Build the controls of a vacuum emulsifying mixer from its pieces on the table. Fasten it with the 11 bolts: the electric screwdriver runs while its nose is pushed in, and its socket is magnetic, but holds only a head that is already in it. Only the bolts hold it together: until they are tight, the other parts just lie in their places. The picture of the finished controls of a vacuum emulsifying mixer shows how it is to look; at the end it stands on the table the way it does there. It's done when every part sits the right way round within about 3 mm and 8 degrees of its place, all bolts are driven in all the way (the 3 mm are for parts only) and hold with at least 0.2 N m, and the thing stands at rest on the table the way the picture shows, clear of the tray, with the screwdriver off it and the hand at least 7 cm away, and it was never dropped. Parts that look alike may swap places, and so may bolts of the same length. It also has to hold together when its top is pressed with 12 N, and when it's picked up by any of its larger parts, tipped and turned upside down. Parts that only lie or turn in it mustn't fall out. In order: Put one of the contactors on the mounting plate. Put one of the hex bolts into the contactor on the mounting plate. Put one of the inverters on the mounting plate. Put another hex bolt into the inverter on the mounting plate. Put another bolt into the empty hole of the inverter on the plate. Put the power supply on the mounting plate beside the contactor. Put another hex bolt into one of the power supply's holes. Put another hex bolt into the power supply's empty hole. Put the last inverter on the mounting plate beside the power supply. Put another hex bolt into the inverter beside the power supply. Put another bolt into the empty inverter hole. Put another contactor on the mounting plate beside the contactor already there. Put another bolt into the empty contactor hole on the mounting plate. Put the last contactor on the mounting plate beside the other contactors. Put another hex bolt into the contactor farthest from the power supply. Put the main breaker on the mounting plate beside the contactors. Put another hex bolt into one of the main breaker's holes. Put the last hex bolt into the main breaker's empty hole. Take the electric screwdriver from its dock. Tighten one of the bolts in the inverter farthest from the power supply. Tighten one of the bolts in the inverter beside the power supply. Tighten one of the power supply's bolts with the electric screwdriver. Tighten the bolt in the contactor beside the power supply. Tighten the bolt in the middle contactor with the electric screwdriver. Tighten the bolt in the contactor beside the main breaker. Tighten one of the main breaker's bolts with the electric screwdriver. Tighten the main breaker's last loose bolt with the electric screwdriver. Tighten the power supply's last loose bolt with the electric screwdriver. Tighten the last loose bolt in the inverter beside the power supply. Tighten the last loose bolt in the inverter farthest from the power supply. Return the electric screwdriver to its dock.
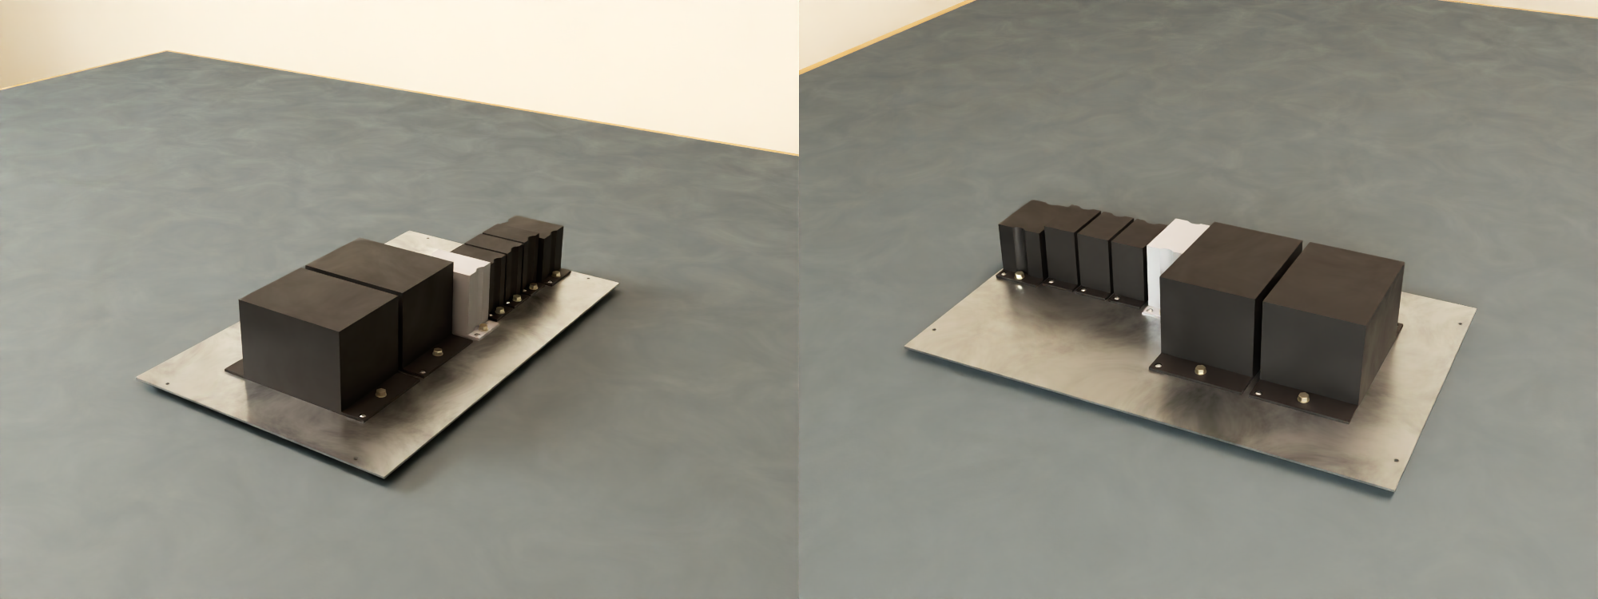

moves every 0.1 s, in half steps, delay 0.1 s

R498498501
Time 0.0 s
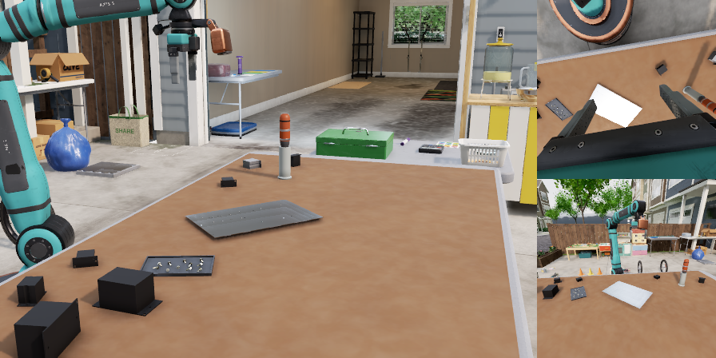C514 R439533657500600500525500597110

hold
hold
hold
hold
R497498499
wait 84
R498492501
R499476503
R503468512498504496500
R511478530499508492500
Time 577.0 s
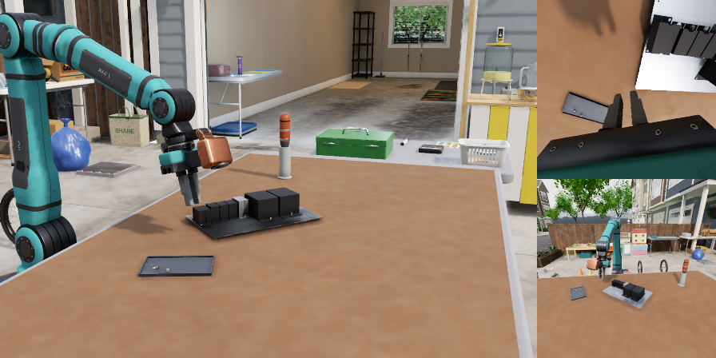C514 R455598571519596481571499571014

R495498469493544494500
R496500471492542497500
R496500471492542497500
R494500472492544497500
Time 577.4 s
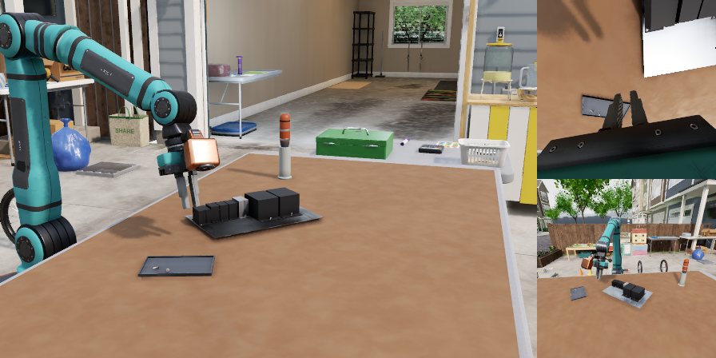C514 R454598565516595473587500549014

R493500470492544497500
R493500470493544499500
R495498469493542499500
R493498468491542500500
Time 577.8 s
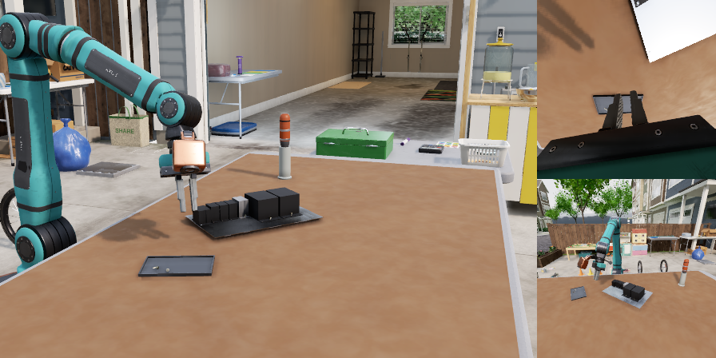C514 R453599560509593465597500523014

R493498468491544500500
R493500470491544500500
R494500472491544500500
R492500473492542501500
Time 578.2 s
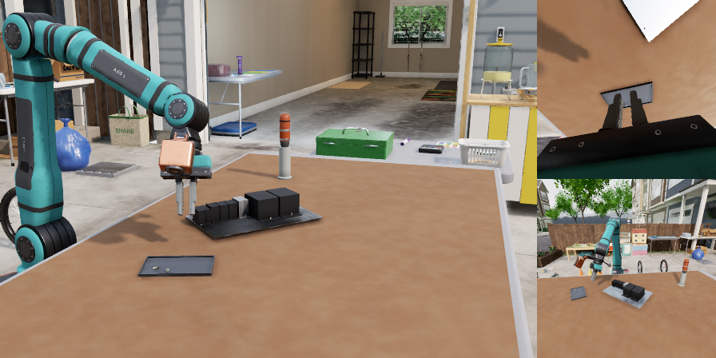C514 R452599554499591459600499496014

R492500471492542501500
R492500471493544503500
R492498471493544503500
R492496473493544503500
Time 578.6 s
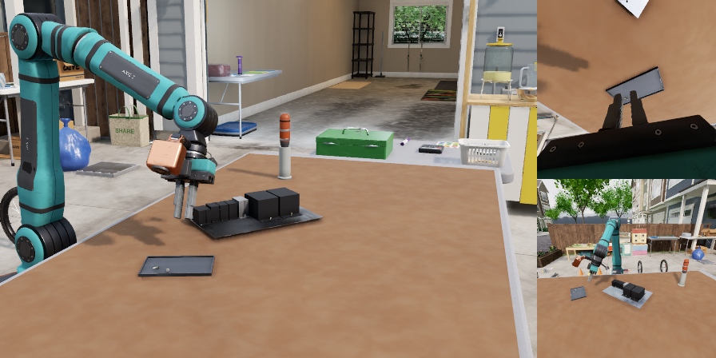C514 R451599549486589458595500469014

R491496474493542503500
R491498475492542506500
R491500475493544505500
R493500475493544505500
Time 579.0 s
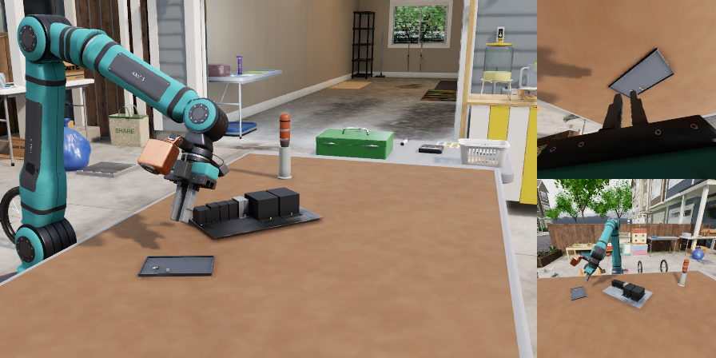C514 R450599543471587460581500441014

R491498475493544505500
R491500475494544507500
R490500476494544507500
R492500477494542507500
